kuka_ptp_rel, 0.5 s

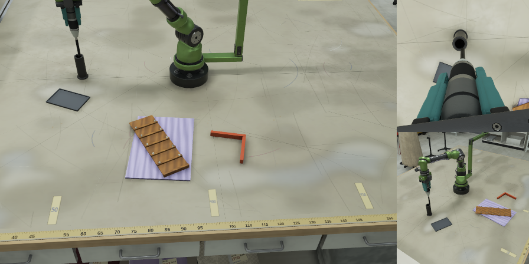R joints 53 35 -64 73 -4 110 -156, -9 -456 271, 2 0 -100, -14 99 -1, 37. Camera 1506 -98 1079, -73 7 -68, 8 100 2

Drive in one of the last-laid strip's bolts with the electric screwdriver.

PTP_REL {A1 -17.33, A2 -10.40, A3 -2.73, A4 10.92, A5 -1.25, A6 -0.39, A7 6.44}
GRIP(0.0)
